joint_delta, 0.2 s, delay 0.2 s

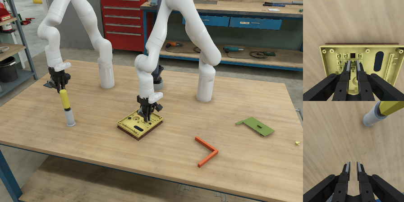R joints -31 19 -16 118 8 42 81, 400 -442 149, 3 -1 -100, 94 -35 3, 16. L joints 42 38 7 105 -7 38 -95, 411 59 55, -1 1 -100, 89 -45 -1, 12. Camera 1350 345 812, -80 -22 -55, -26 96 -1

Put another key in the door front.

L502497502500499506501499
